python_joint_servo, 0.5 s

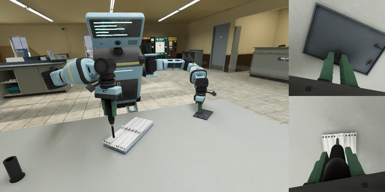R joints 121 21 -78 82 -95 102 97, 574 -98 203, 6 -3 -100, -58 -81 -1, 34. L joints 126 95 -115 111 -99 73 62, 359 531 22, 0 3 -100, 70 -72 -2, 13. Torso joints 368. Base. Camera 1173 -84 474, -92 23 -32, 25 97 -4
right.servo_j([2.104, 0.360, -1.368, 1.438, -1.659, 1.778, 1.686])
right.gripper.move(0.034)
left.servo_j([2.199, 1.655, -2.006, 1.940, -1.730, 1.276, 1.088])
left.gripper.move(0.013)
torso.move(0.368)
base.move(0.000, 0.000, 0.000)

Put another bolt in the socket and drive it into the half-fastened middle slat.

right.servo_j([2.105, 0.360, -1.366, 1.438, -1.657, 1.780, 1.687])
right.gripper.move(0.000)
left.servo_j([2.181, 1.654, -2.009, 1.939, -1.736, 1.255, 1.017])
left.gripper.move(0.016)
